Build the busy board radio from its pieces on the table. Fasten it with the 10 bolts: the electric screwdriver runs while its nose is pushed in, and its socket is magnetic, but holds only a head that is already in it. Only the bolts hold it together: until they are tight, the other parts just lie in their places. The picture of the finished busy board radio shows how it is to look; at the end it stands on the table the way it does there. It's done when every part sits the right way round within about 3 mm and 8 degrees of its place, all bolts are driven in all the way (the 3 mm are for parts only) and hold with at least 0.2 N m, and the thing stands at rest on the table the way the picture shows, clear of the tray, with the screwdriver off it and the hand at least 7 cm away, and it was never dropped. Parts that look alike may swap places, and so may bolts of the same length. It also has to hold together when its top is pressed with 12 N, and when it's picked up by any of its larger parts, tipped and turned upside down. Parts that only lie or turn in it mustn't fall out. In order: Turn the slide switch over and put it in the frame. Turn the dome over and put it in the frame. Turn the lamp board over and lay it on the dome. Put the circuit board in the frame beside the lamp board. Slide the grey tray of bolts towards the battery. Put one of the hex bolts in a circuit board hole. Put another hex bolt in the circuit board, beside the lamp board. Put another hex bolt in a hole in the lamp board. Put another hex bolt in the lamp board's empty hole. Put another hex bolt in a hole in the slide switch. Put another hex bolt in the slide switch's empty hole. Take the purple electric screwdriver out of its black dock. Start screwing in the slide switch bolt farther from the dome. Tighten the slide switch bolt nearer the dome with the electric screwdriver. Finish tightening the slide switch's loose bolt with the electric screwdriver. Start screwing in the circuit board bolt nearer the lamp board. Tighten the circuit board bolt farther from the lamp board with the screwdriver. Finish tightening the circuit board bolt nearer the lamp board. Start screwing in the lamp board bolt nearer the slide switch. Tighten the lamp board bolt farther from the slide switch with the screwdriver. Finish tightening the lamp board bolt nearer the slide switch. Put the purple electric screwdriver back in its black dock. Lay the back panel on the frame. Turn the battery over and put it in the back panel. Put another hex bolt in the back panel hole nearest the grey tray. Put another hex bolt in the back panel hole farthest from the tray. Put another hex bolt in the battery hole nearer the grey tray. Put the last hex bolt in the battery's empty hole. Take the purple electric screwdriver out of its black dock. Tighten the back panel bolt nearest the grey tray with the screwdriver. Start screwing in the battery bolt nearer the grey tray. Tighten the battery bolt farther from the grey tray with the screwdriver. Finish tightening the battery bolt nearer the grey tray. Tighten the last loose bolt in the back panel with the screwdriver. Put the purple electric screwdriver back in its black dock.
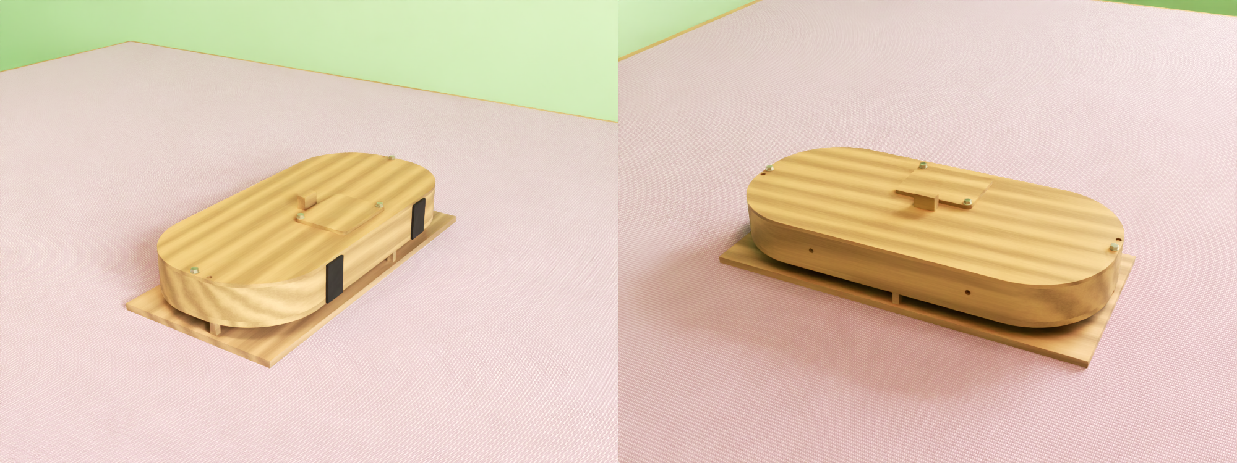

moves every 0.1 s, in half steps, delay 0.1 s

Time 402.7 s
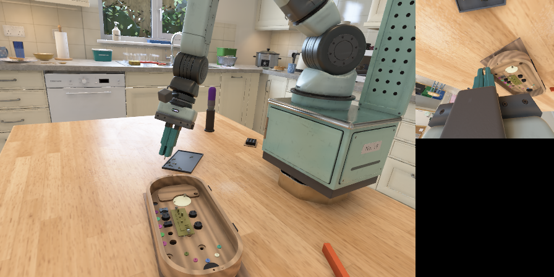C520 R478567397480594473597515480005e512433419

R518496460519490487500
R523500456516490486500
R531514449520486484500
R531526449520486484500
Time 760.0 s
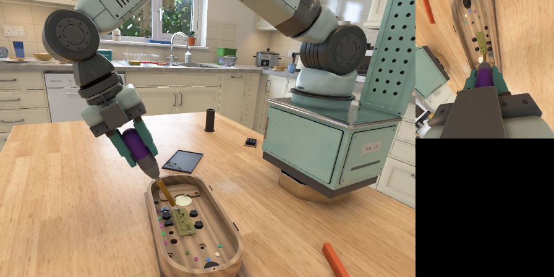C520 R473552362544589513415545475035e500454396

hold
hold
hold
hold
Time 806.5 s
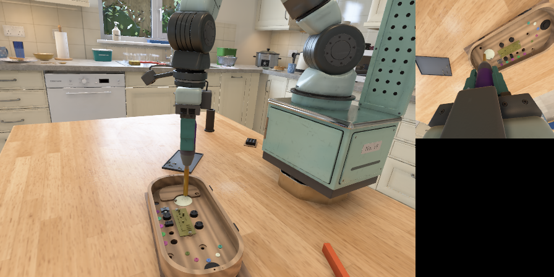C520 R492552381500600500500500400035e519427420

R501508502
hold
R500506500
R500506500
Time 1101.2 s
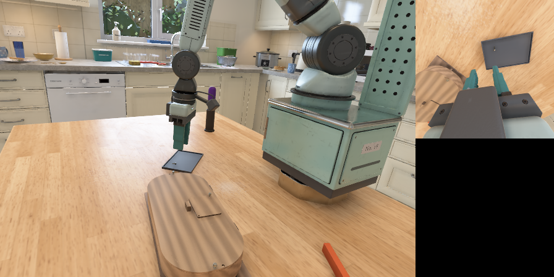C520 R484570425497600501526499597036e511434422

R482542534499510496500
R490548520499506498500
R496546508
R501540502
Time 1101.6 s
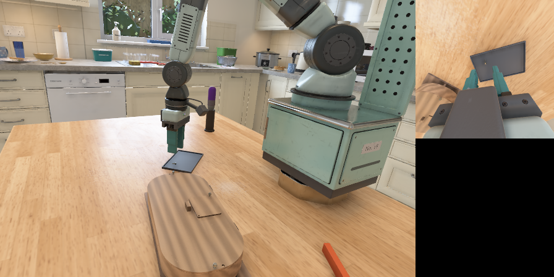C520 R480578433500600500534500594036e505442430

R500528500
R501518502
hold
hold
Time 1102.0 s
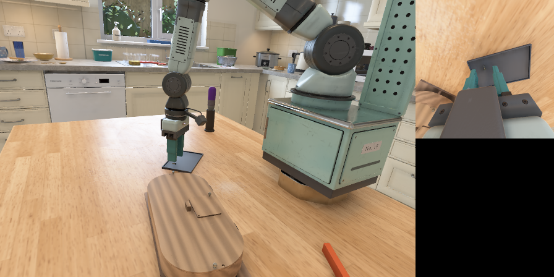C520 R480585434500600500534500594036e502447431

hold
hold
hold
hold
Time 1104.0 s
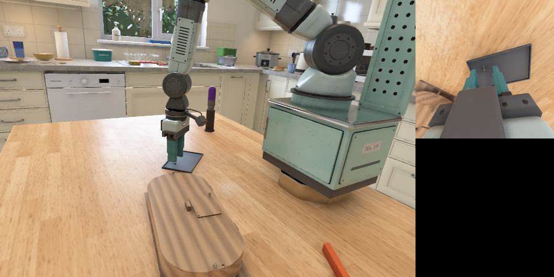C520 R480585434500600500534500594036e502447431

R499502498
R499506498
R499510498500500500497
R499516498
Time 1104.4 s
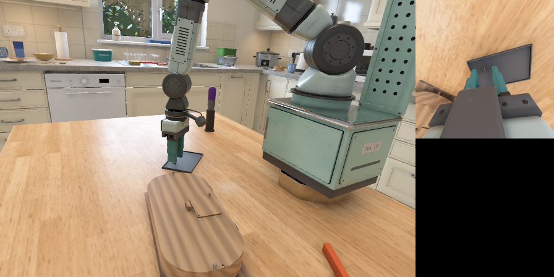C520 R480585433500600500534500594033e502448431

R499518498500500500497
R498516501
R498512501500500500497
R500508500
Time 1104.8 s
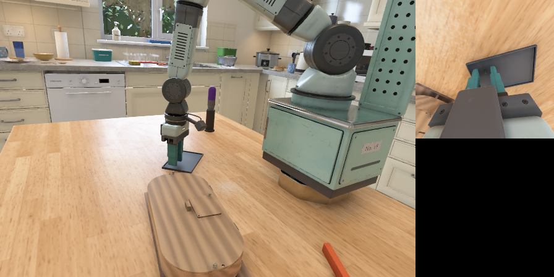C520 R480588433500600500534500594027e500450431

R500504500500500500497
R500502500
R500500500500500500497
hold
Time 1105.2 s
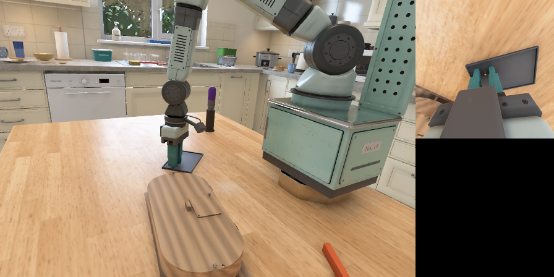C520 R480590433500600500534500594021e499452431

R500500500500500500497
hold
R500500500500500500497
hold
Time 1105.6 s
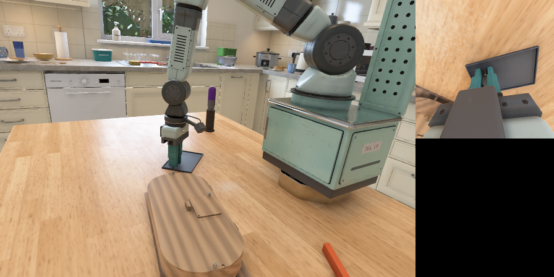C520 R480590433500600500534500594015e499452431

R500500500500500500497
hold
R500500500500500500497
hold
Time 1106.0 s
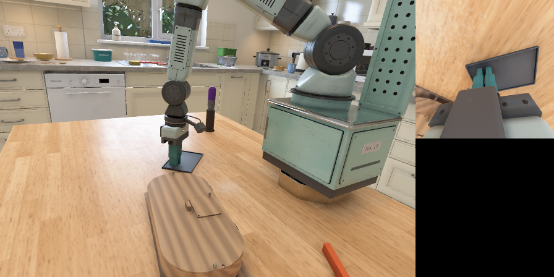C520 R480590433500600500534500594008e499452431

hold
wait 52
R500498500
R500494500
R503490501500494500500
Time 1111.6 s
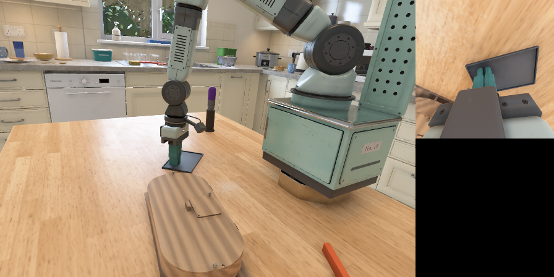C520 R480590433500600500534500594006e499451431

R503486503500486500500
R506486504500474500500
R511486507500460500500
R516492509500446500500
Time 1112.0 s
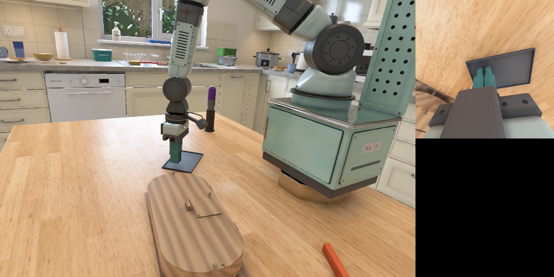C520 R481587434500600500524500597006e501449431

R517496511500438500500
R516502509500440500500
R513506508500450500500
R510510505500464500500
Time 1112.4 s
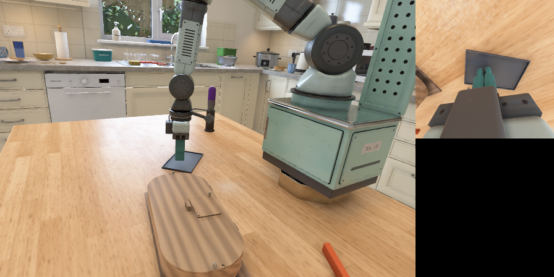C520 R484586436500600500484500599006e502448435

R505514502500478500500
R503514501
R501512502
R500506500500500500500
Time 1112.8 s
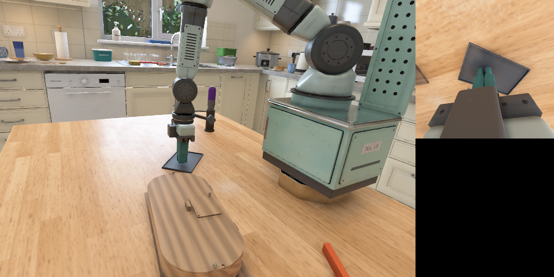C520 R485589436500600500466500594006e501450436

R500504500
hold
hold
hold
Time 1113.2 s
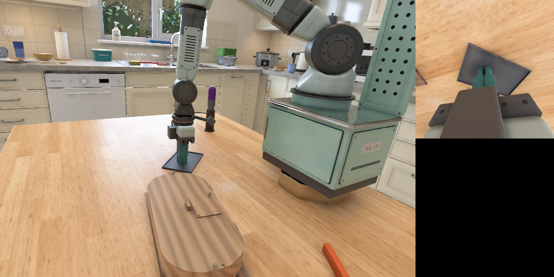C520 R485590436500600500466500594006e501451436

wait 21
R500500500500500500510
hold
hold
hold
hold
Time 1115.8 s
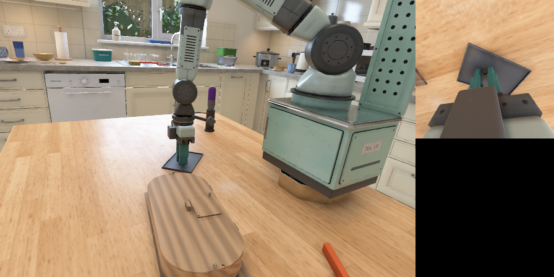C520 R485590436500600500466500594016e501451436

R500492500
R500482500
R502470499499504498500
R502460499500508494512
R504458501497520484500
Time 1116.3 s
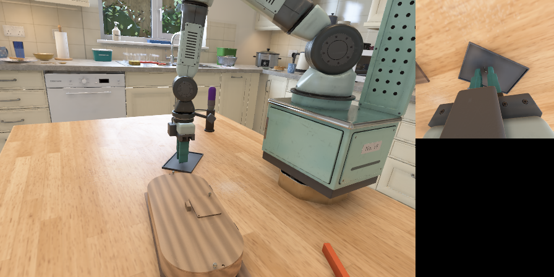C520 R486586436500600500467501594016e503448436

R507460502493532475500
R513474502490546465500
R514486497487556458500
R514494493482562455500
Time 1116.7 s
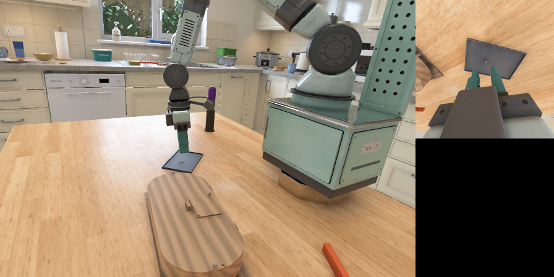C520 R487578437516599494488508599028e507444442

R512494492479564454500
R510494492478566457500
R509494490474568458500
R507494489471568461500e510554577
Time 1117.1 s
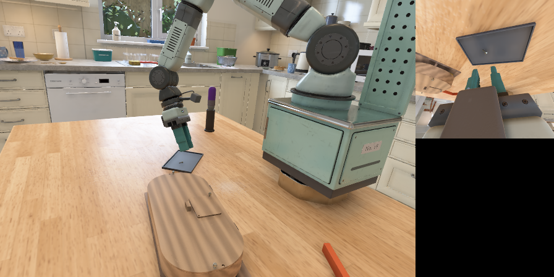C520 R490577435538587468537517591028e505453453

R503492490471566466500
R499492492472570468500
R497492491470572470500
R495494493470574475500
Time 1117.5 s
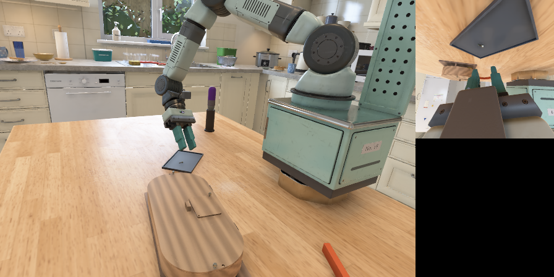C520 R490575433533567434580517558028e508463468

R494494496471574478500
R492494496473574484500
R489494500476578485500
R488496502479578488500
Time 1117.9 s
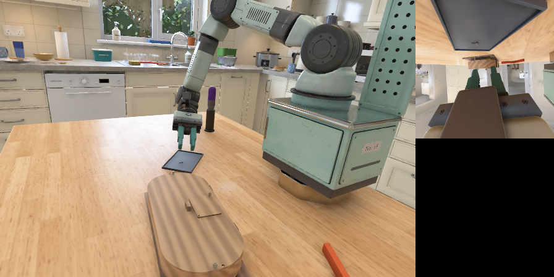C520 R489574432500548412599510506028e519470484

R489496506482580492500e609532584
R490498508487582494500
R489498512492584496500
R492502513497572497500
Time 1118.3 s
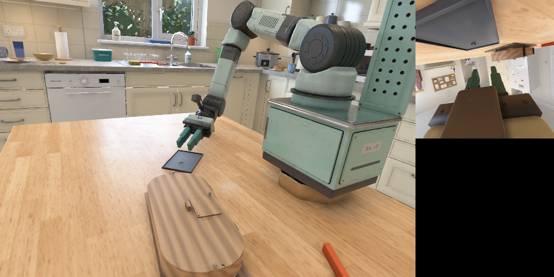C520 R486573433448537423583499444028e548480505

R498502511499558498500
R498502507500548500500e555552517
R501512508502544499500
R500528513506540498500
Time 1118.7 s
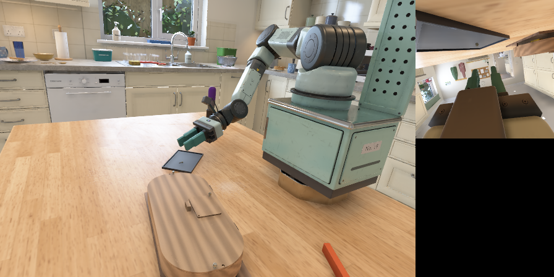C520 R485573435424537447557498418028e564492510

R500538511504530499500
R500538506502516499500
R501530502
R501522502502502499500
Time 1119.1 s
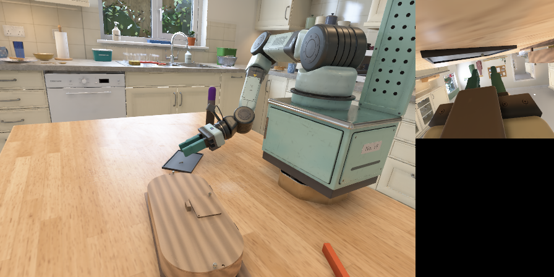C520 R485580437415539465538499407028e559499509

R500512500
hold
hold
hold
hold
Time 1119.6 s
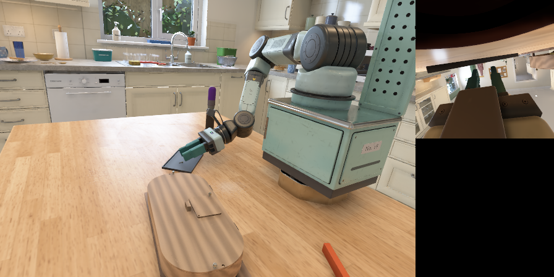C520 R485583437415539466537500407028e558501509

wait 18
R500500500500500500485
R499502498500502500500
R499504496500506500500e504516499
R501510496500508500500
R499512498498510501500
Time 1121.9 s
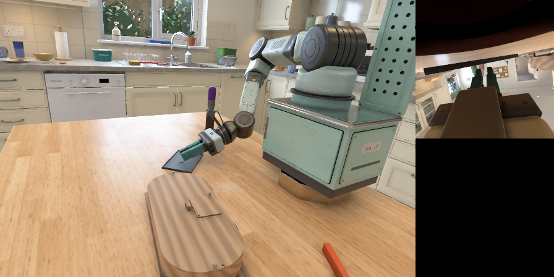C520 R485583437414539468535500406013e558502509

R499512498500508500500
R499508498500504500500
R499504498
hold
